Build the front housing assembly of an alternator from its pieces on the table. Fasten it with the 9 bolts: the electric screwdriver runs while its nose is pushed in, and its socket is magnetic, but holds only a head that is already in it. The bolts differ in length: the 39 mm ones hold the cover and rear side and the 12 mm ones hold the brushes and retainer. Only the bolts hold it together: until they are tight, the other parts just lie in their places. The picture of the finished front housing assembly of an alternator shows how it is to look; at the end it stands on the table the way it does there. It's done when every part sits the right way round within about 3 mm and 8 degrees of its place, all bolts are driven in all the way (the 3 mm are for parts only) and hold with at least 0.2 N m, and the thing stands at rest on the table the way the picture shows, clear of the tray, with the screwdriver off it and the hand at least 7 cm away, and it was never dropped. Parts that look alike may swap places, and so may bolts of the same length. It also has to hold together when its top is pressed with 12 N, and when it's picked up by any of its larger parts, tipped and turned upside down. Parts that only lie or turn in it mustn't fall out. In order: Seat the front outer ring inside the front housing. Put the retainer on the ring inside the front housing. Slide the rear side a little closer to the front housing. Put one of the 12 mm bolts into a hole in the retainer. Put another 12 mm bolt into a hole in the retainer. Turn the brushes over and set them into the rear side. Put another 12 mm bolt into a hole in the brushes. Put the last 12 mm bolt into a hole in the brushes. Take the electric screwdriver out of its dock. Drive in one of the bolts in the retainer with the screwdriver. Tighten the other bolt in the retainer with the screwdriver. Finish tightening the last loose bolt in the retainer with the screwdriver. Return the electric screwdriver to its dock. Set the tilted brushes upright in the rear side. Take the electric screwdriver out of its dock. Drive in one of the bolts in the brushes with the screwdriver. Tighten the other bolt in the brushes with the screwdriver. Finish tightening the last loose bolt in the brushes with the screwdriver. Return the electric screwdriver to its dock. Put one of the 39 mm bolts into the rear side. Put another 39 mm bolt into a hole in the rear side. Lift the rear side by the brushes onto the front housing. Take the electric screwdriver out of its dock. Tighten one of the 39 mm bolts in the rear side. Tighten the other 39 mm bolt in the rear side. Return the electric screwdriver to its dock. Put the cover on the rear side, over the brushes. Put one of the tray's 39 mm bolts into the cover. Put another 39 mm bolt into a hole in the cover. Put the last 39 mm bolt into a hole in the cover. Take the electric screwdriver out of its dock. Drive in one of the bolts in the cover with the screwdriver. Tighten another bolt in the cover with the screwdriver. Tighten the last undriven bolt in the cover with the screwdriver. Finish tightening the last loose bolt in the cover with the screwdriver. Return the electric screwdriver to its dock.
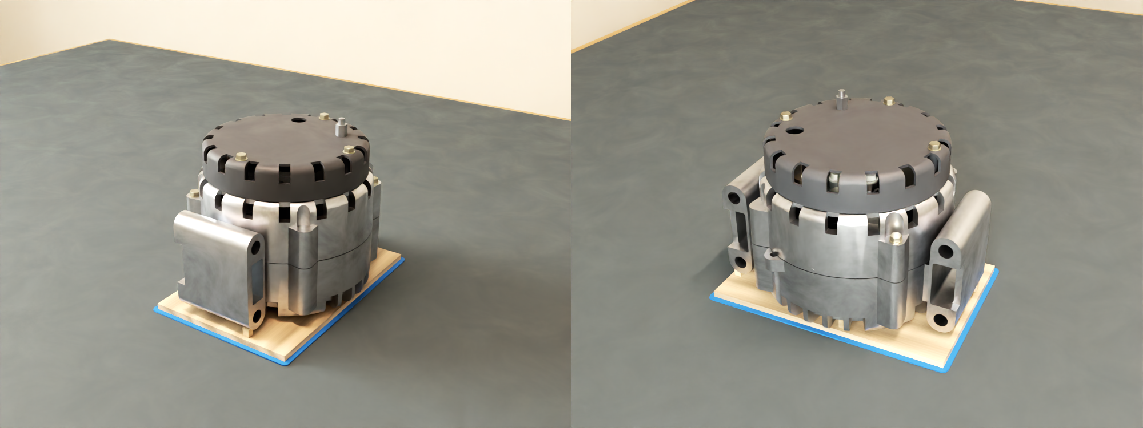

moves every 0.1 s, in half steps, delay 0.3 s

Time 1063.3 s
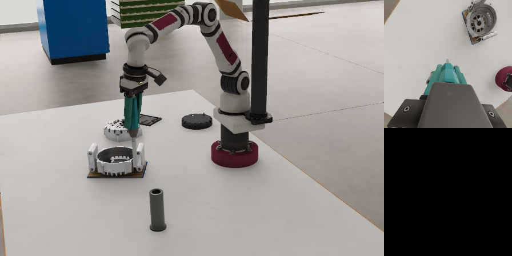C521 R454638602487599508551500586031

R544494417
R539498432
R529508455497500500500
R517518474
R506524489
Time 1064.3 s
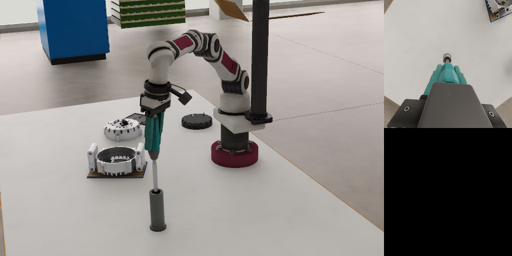C521 R469642574487599508552500586031

R500572500
R500568500
R500486500
R500456500500500500469
hold
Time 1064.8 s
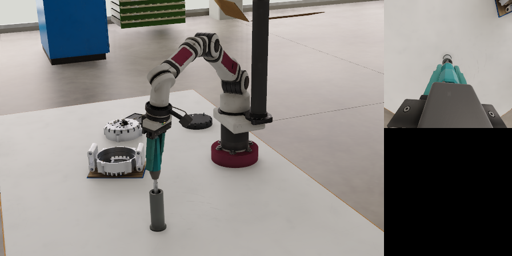C521 R469661574487599508552500586031

hold
hold
R500496500
hold
R500504500
R501518499
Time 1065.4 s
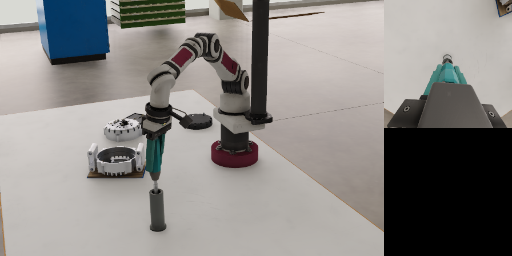C521 R469656574487599508552500586031

R503528500
R503532500
R500528500
R500524500
R500514500
hold
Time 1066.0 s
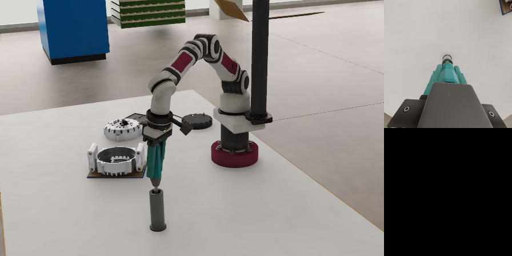C521 R470663573487599508552500586031

hold
R500498500
hold
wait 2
R500500500
R500504500
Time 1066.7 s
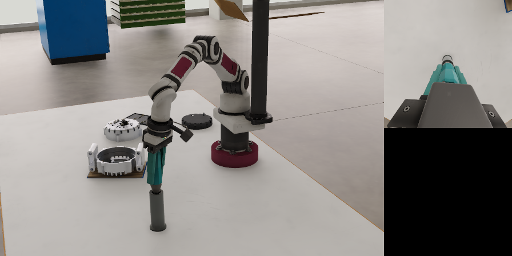C521 R470665573487599508552500586031

R501506501
R501506501
R500504500
R500506500
R500504500
hold
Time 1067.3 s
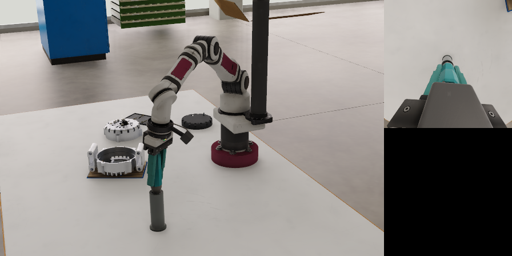C521 R470667574487599508552500586031

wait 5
R501500501500500500525
hold
hold
hold
hold
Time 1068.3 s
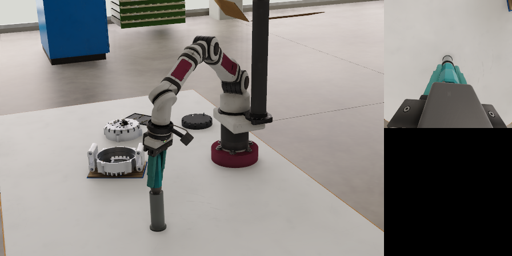C521 R470668574486599508552501586031

hold
hold
R501484499
R503464497
R506446495
R510436493
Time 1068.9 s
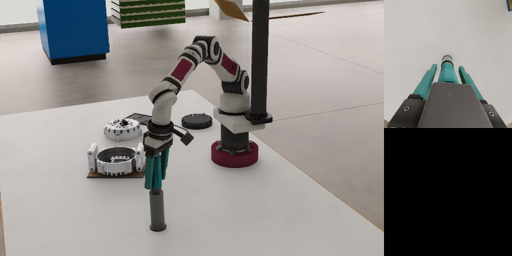C521 R470667574487599508552500586056

R510434493
R507436496
R506450497
R506464497
R503480497
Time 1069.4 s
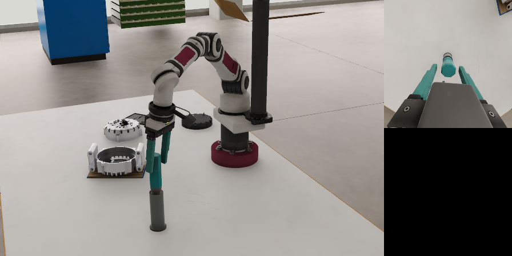C521 R472651572487599508552500586056

hold
hold
hold
hold
hold
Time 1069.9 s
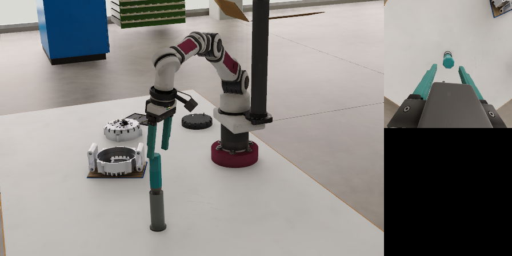C521 R473644572487599508552500586056

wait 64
R497498506499500499470
R489494521499498499500
R480488540500494500500
R472480561500488500500
R464476576499486501500
R459474586499486501500
R458474590500484500500
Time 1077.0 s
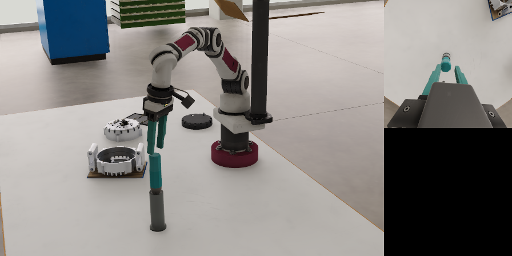C521 R470643578487599507549501587026

R457476593500484500500
R460482593500482500500
R463490593501482499500
R464500595501482499500
R466510596500480500500
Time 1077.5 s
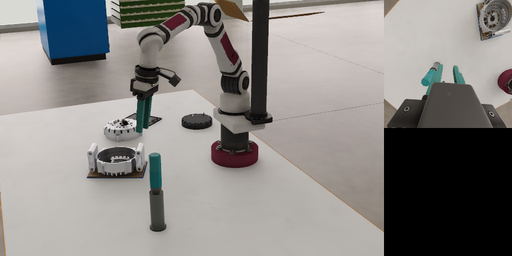C521 R458636604485599501533504594026

R467516595500478500500
R469522593500480500500
R472526594500480500500
R476528595500478500500
R478528595500478500500
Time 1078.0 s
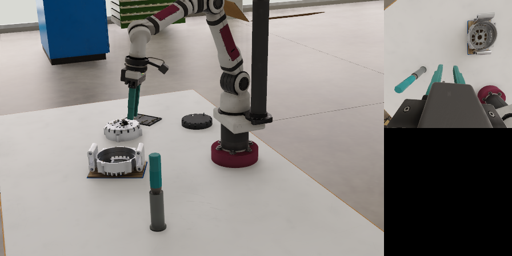C521 R450638627486599496517506598026

R483526594500478500500
R487526596500476500500
R491526597501476499500
R491528597501478499500
R488530597500476497500
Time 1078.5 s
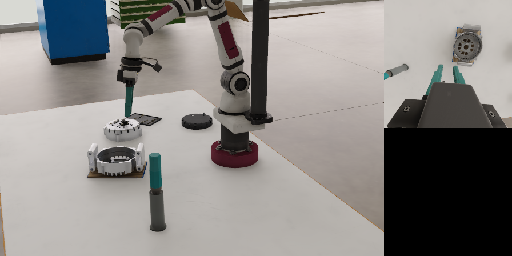C521 R444646655488599490494509599026

R487532598500476497500
R487532601500476500500
R488534600500476500500
R490538599501476499500
R491540597501478499500
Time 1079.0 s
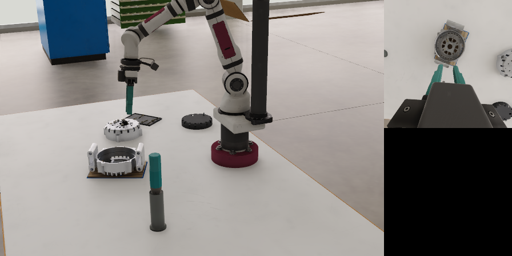C521 R441654682491599485472512595026

R493538596501478499500
R494538597500478497500
R498536599500478497500
R505536598501478499500
R508538595501478499500
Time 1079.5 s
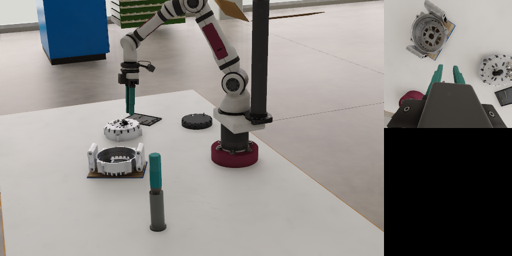C521 R440664705496598482454514588026

R508538595501480499500
R511536595503480497500
R512536597503480497500
R512536597501480499500
R515536597501482499500
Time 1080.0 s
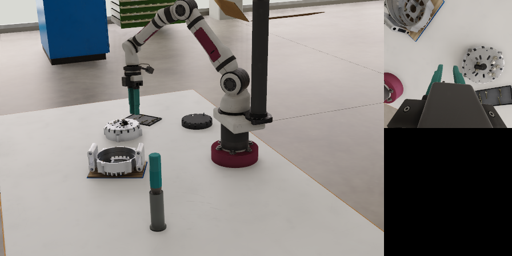C521 R442673731501598480438516577026

R517536598501482499500
R518536600501482499500
R518536600501484499500
R520536596501484499500
R519534586503486497500
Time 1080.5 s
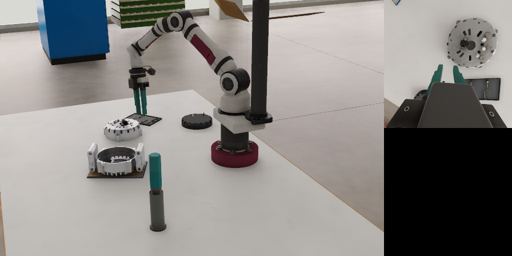C521 R446683757506598480426518565026

R516528572504488499500
R513520553503492500500
R508514533501494499500
hold
hold
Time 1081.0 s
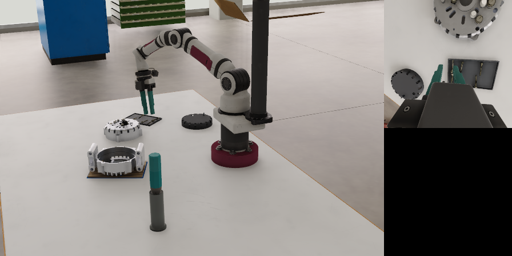C521 R451691780510598482419519555026

R500500500501500501500
hold
hold
hold
hold
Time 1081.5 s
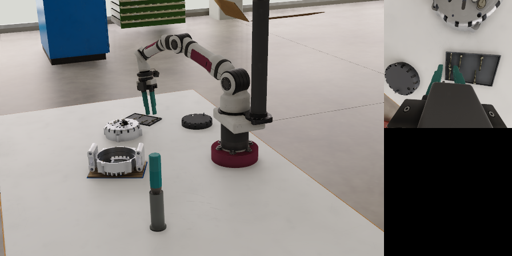C521 R452692782511598482418519554026

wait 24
R500508500500502500487
R500522500
R500530500500502500500
R500528503
R500522503
R501520501
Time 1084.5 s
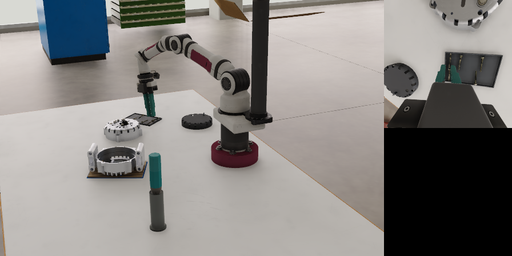C521 R452696782511598482418519555013

R501516501
hold
R500504500
hold
hold
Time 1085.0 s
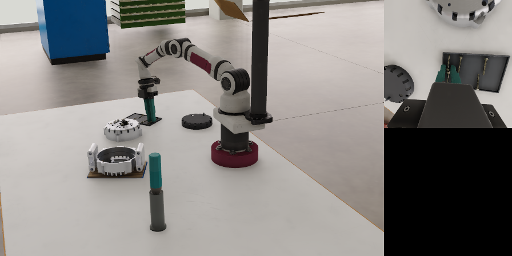C521 R452700783510598482418519555013

R500502500500500500487
hold
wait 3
R501490499
R501478499
R500472500
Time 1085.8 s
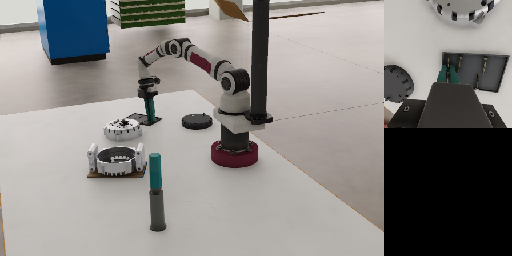C521 R452700783510598482418518555008

R500474500
R500484500
hold
hold
R500500500
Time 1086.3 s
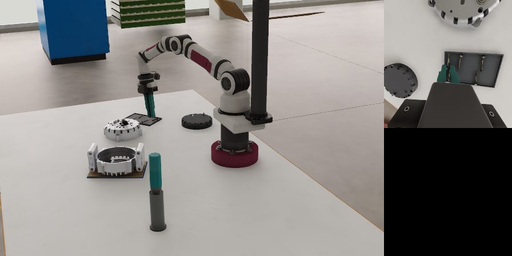C521 R452695783510598482418519555008

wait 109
R499498499501498501500
R499496496504490502500
R499496493508482500500
R498494491511474501500
R498492491513470502500
R499492490514468503500
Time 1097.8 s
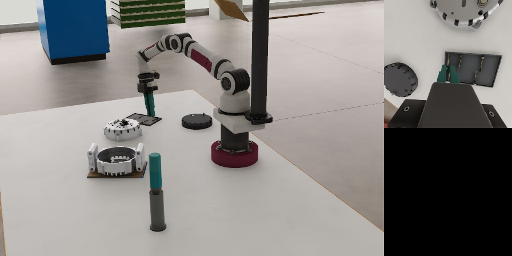C521 R452694782510598485416517551008

R498492489515466505500
R498492489515468505500
R496490487514468506500
R496490487514466506500
R496490487515466508500
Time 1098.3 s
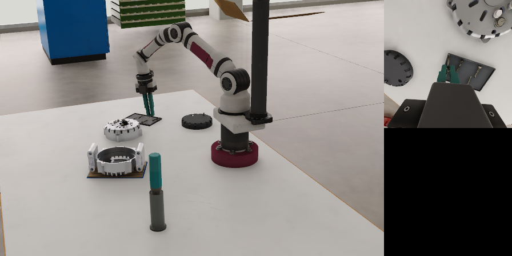C521 R451692779509600504403508523008

R495490488514468509500
R495490488512468510500
R494490487514468509500
R494490487515470511500
R494490487514470512500
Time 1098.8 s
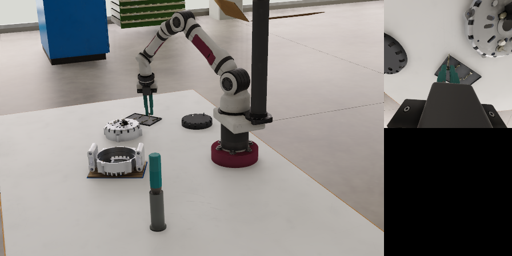C521 R450690776499598517400499496008

R494490484514468512500
R494490484515468513500
R494490484513470515500
R495488483513470515500
R495488483516472515500
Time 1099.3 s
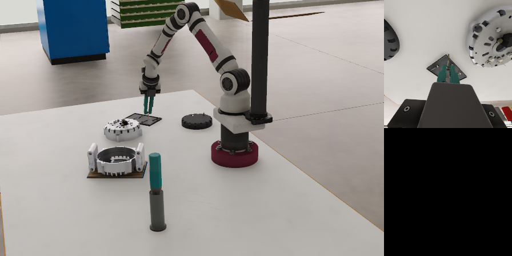C521 R448687773481594529407492465008

R494490481516472518500
R492490480515472519500
R493490477513472518500
R494488476515472519500
R495486477516474521500
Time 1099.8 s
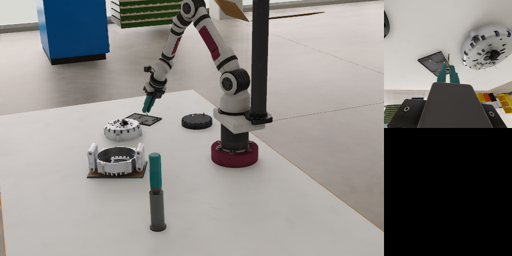C521 R447684769459584534421486440008

R494484478515474522500
R494484478515474522500
R495486477516474523500
R495486477517476525500
R497486476517478525500
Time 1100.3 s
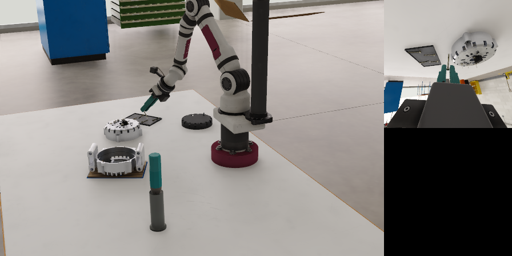C521 R445679763436570533442484420008

R497486476516478526500
R497490476516480526500
R497496476517480528500
R498502477516480529500
R500506476516482529500
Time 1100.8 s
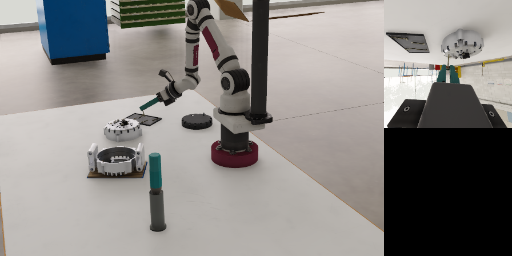C521 R444676756416548526464488408008

R501512477516484526500
R504520483513488520500
R502528490508492515500
R502534496
R500530497501500501500
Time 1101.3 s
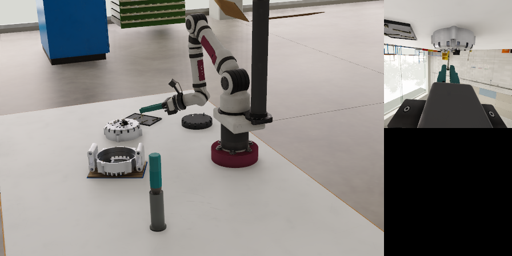C521 R444677750404522517482496402008

R500516500
hold
hold
hold
hold
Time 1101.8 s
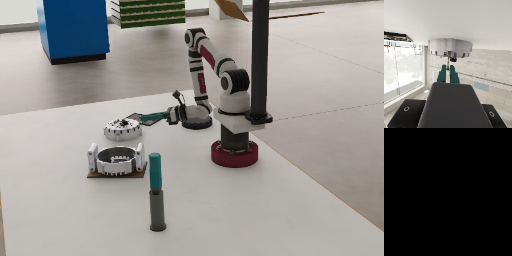C521 R444684749403517516484498401008

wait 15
R499500499
R496502496
R493506495
R490506495
R490504495
R496504498
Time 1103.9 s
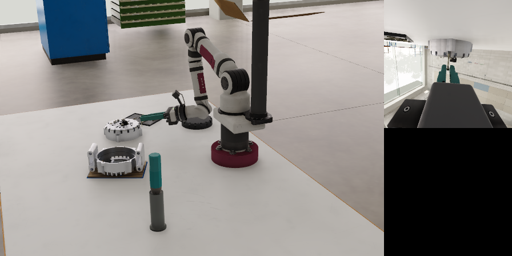C521 R444684748403517516484498401008

R500506500
hold
R500504500
hold
R500504497
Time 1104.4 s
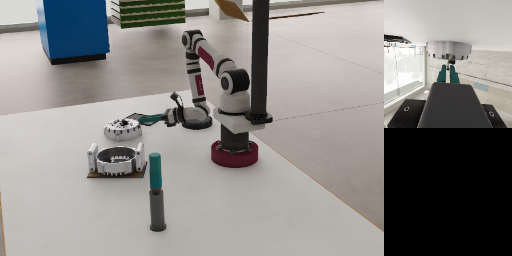C521 R442685748403517516484498401008

R499504499
R500506500
R500506500
R499508499
R500510500
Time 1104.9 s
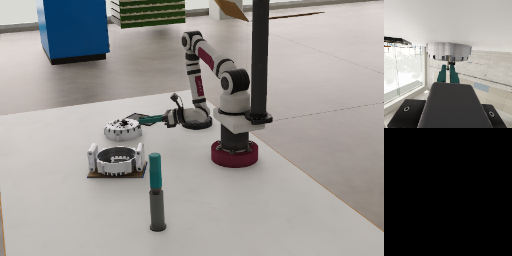C521 R442686748403517516484498401008

R500510500
R500510500
R500510500
R500510500
R500508500
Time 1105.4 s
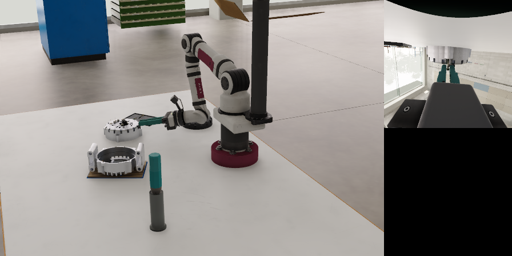C521 R442689748403517516484498401008

R500504500
hold
hold
hold
hold
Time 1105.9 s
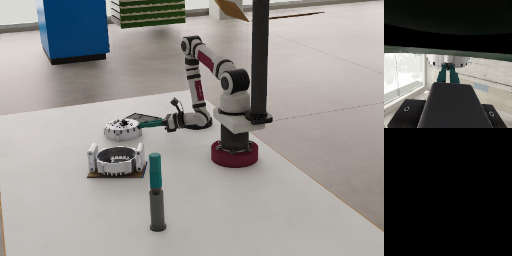C521 R442691748403517516484498401008

hold
R500500500500500500514
R500500500500500500505
hold
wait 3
R500494500
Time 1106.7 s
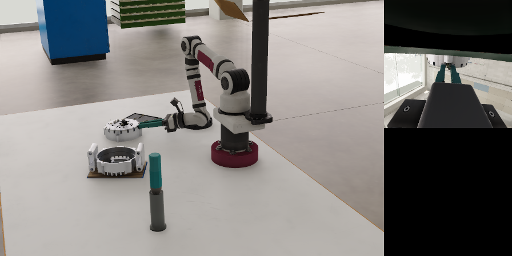C521 R442691748403517516484498401013

R500482500
R500472500
R499470499
R499478499
R500490500
hold
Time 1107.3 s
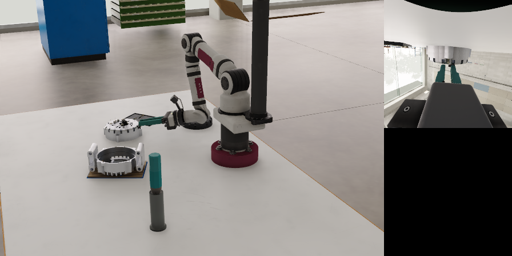C521 R442686747403518516484498401013

hold
hold
hold
hold
hold
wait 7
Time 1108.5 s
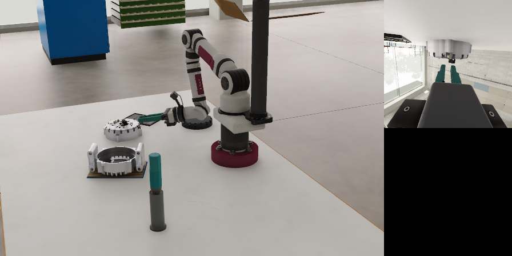C521 R442684747403517516484498401013

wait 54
R499498501499500499513
R498494507493502495500
R495490515485504492500
R492488524478504488500
R489488529474506483500
R489490532474510480500
R490492534474512478500
R491498532476512476500
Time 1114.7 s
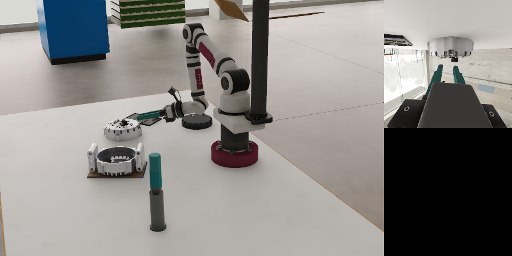C521 R441682751405526515481486403026

R491506532479514474500
R494510535480516472500
R494510535481518474500
R495512537484520474500
R498512537486522472500
